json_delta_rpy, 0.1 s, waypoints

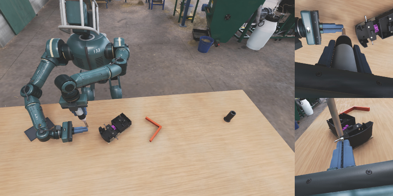R 553 -24 84, -16 96 -21, 99 16 0, 2. L 548 -9 244, 0 0 -100, 1 100 0, 37. Base. Camera 1007 230 863, -64 15 -75, 16 99 6

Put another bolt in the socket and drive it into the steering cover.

{"right": {"position": {"x": -0.6, "y": 0.0, "z": -0.7}, "grip": 0.00}, "left": {"position": {"x": 0.9, "y": -2.9, "z": -4.5}, "rotation": {"roll": 0.2, "pitch": -0.2, "yaw": 0.4}, "grip": 0.00}, "base": {"forward": 0.0, "left": 1.0, "turn_left": 0.0}}
